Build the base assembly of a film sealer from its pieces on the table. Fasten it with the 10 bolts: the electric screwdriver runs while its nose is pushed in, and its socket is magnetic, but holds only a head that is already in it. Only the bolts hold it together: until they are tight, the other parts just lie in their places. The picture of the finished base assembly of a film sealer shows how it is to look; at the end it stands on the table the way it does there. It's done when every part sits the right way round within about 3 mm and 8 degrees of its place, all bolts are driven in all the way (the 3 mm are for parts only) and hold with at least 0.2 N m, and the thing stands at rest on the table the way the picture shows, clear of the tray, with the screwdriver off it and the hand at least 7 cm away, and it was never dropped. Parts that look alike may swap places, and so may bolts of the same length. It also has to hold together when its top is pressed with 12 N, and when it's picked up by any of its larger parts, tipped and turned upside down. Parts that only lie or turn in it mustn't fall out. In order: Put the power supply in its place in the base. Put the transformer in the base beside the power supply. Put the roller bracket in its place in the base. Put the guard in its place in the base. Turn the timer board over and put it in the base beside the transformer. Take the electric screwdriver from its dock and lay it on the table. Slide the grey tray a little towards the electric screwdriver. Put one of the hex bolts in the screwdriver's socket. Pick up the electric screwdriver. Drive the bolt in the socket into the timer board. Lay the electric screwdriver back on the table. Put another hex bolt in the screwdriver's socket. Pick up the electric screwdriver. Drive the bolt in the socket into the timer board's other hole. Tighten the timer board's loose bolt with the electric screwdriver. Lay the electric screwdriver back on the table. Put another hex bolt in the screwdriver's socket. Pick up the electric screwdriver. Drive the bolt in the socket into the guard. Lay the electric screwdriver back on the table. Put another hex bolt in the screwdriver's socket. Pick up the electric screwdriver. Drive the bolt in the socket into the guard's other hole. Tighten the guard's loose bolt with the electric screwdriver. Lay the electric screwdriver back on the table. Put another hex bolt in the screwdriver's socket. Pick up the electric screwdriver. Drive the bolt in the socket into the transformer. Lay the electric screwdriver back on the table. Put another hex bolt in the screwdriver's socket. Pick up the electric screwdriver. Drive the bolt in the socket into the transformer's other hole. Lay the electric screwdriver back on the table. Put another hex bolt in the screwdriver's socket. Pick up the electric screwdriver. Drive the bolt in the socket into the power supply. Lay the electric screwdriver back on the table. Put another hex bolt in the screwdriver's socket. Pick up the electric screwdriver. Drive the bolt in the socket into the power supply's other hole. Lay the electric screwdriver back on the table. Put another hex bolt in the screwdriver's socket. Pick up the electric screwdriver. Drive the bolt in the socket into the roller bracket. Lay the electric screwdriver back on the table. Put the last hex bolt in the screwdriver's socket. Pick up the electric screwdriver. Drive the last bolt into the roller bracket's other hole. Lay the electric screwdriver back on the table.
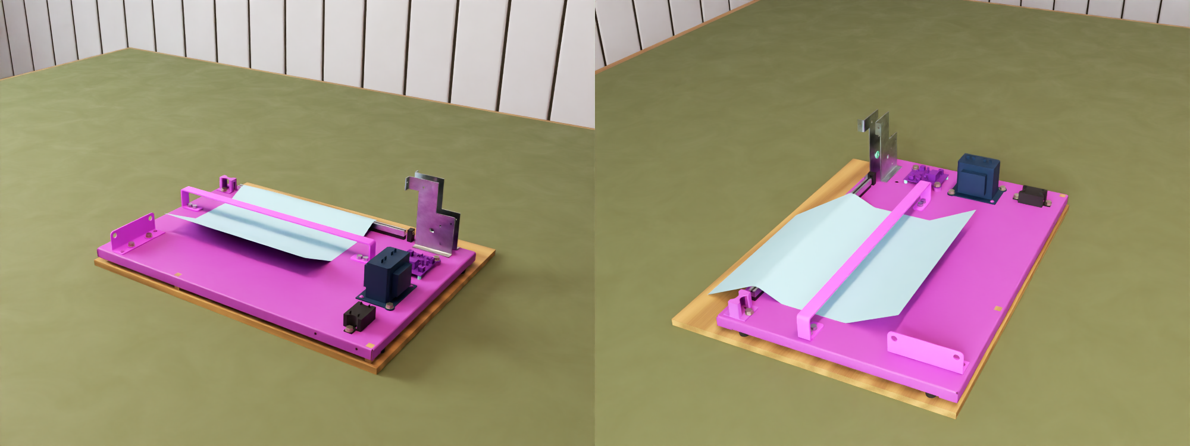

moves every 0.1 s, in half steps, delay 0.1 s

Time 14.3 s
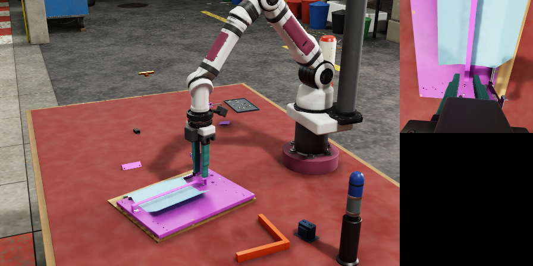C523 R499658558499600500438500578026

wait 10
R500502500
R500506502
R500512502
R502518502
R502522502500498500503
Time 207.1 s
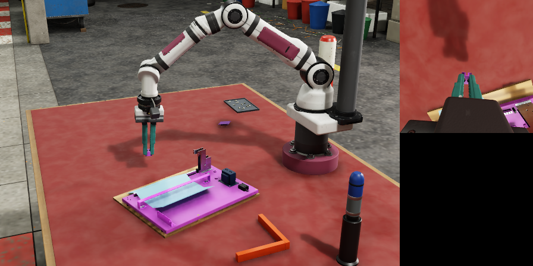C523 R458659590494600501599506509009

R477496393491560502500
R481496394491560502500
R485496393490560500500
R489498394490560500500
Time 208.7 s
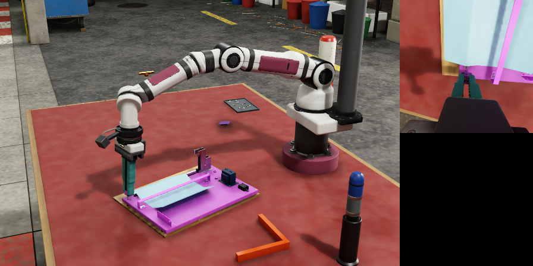C523 R451664542493600494564500423009

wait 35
R500504502
R498508502502498498500
R498510502505498497500
R498510502504500499500
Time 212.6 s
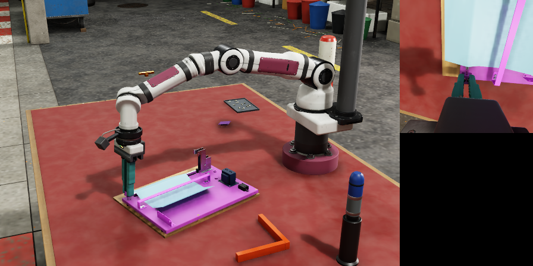C523 R450665543494600495564500424009

hold
R500504500
hold
R500500500
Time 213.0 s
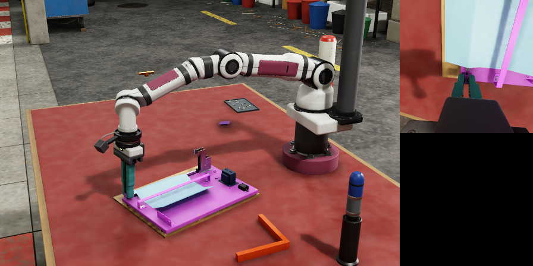C523 R450666543494600496564501423009

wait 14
R498500498
hold
hold
hold
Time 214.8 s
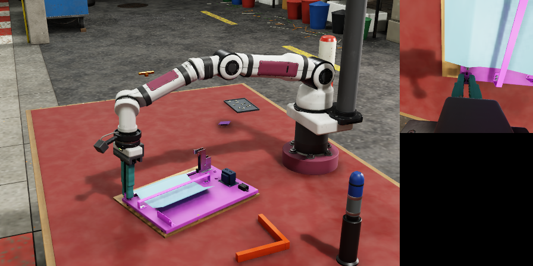C523 R450666542494600496564501423009

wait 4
R502500500
hold
R502500498
hold
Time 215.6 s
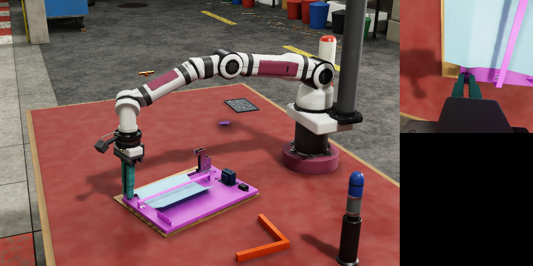C523 R450666542494600496564501423009

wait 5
R500502500
R498502500
R498502502
R498504502
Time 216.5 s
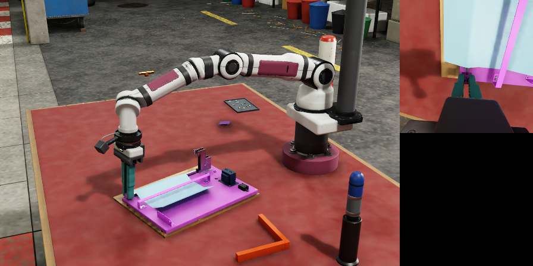C523 R450666542494600496564501423009

R500504502
hold
hold
hold
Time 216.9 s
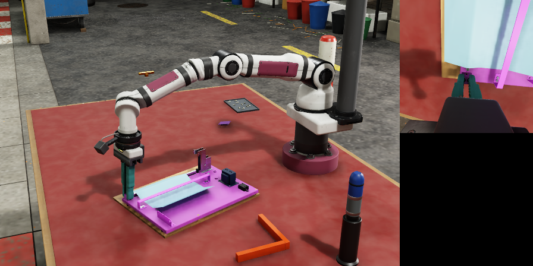C523 R450667543494600496564501423009

hold
hold
hold
hold
R500500498
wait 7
R500500500500500498514
R500500500500500498508
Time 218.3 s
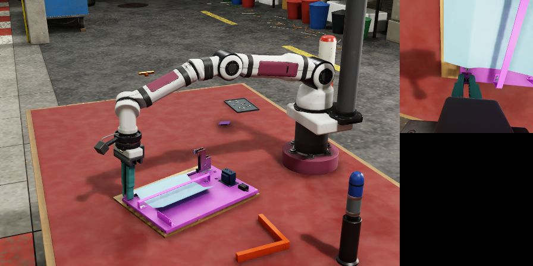C523 R450667542494600496564501423009

R500500500
hold
hold
hold
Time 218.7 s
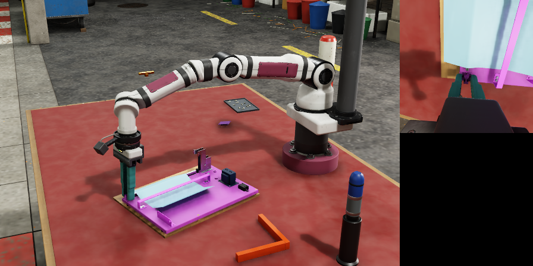C523 R450667542495600497564501423017

R500498500500500502515
R500496500
R500490500500500500523
R498484500
R498480500
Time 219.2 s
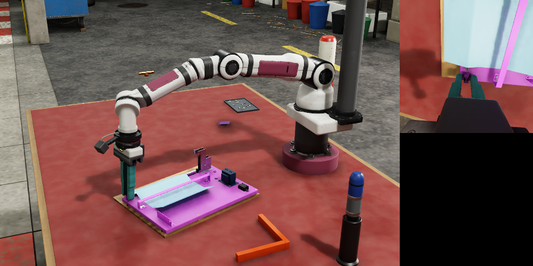C523 R450665542494600496564501423017

R500484500
R500488500
hold
hold
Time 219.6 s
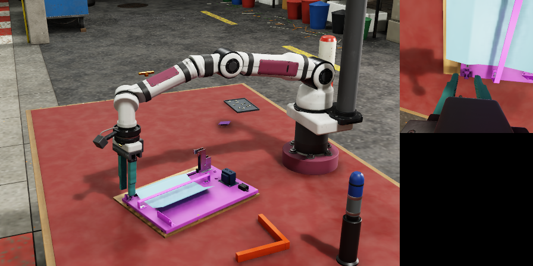C523 R450662542494600496564501423040

hold
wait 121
R503498505
R507496514498500498504
R516494530497498495500
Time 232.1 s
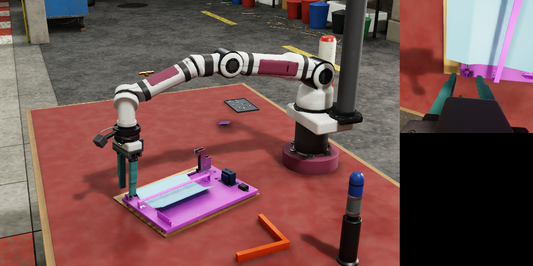C523 R451662544495600496564500423040

R523490546493498493500
R534488562490498490500
R542488576488498487500
R545488587484498487500
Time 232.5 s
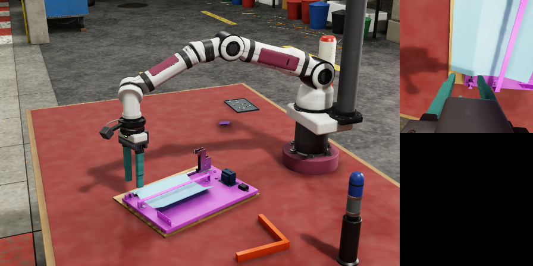C523 R457660556501599489565491425044

R546488593482498486500
R546488595480500488500
R545486597478500489500
R545488597477502491500
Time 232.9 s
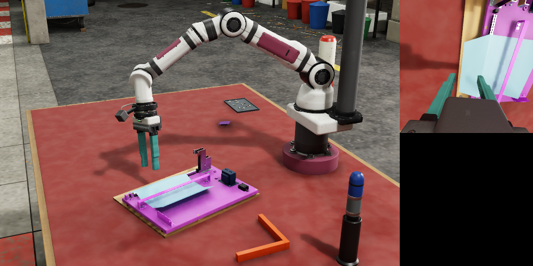C523 R466657576508596474564475428044

R543490597475502495504
R546492593474504499500
R551492590473506501500
R554494587473510505500
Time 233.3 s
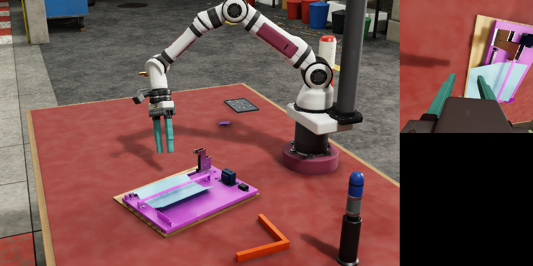C523 R475655593507590458562463431048

R552498584472512508500
R550498584475514513500
R548496583476518516500
R550494584478522520500
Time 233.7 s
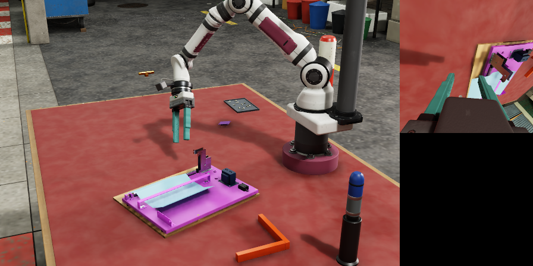C523 R486655611495581441559455433048

R554494583481526525500
R556498583486530528500
R556504585490536531500
R555506589497540532500
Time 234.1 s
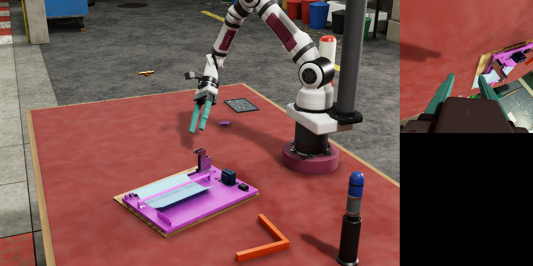C523 R499654632463567435552457426048

R555506591504544531500
R552508592511548527500
R552514594518552524500
R547518600523554517500
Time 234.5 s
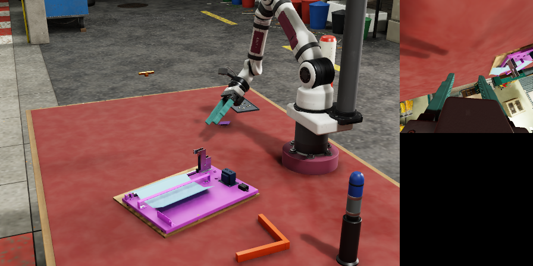C523 R509655649434559454535470411048

R542520605527556510500
R539522608526554503500
R537522608525550497500
R529520596522542494500
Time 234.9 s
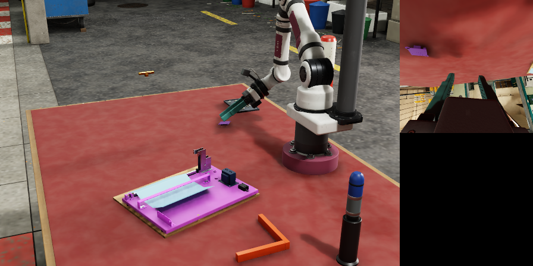C523 R518659670419558493499487401048

R521518578518534491500
R513516558514524493500
R506512540509514496500
R501506523505508497500
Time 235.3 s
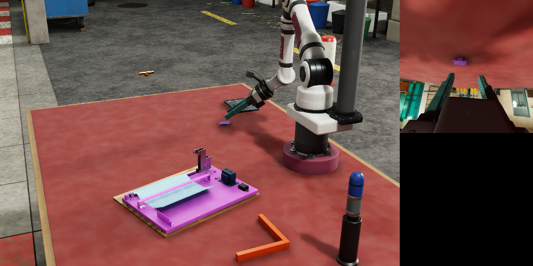C523 R522663686423561517478499403048

hold
hold
hold
hold
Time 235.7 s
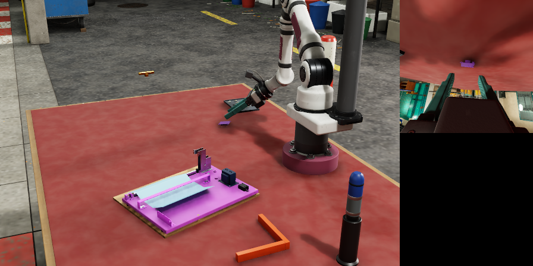C523 R522663687424562519476500403048

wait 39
R500502500
R502504500
R502510500
R502516500
R502520500
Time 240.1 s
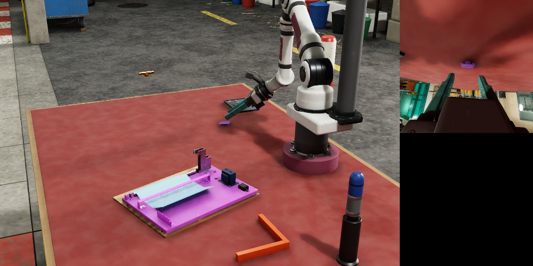C523 R522665687424562519476500403048

R502522498
R502522498
R502518500
R502514500
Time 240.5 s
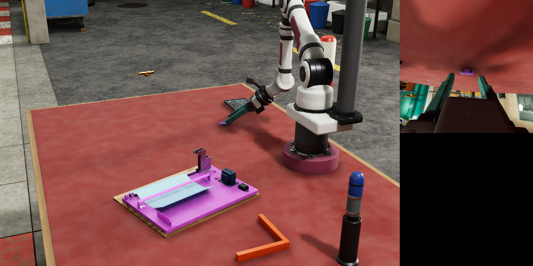C523 R523669687424562519476500403048

R502508500
R502504500
hold
hold
